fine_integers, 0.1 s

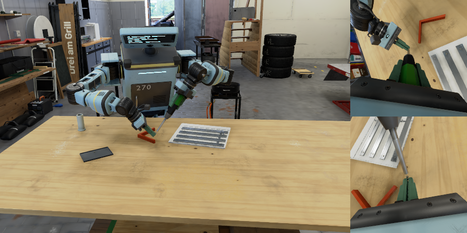R 548 -76 84, 6 63 -77, 100 -9 0, 2. L 557 40 229, -5 -57 -82, -34 78 -52, 33. Base. Camera 1881 -287 681, -91 23 -35, 25 97 -2
54787,-7563,8417,-19137,-17453,-6866,174,55750,3970,22931,4704,-28180,8717,3269,0,0,0

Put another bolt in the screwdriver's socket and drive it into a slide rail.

54787,-7563,8517,-19136,-17455,-6868,0,55589,3555,22530,4695,-28167,8745,7,-14,-20,-2
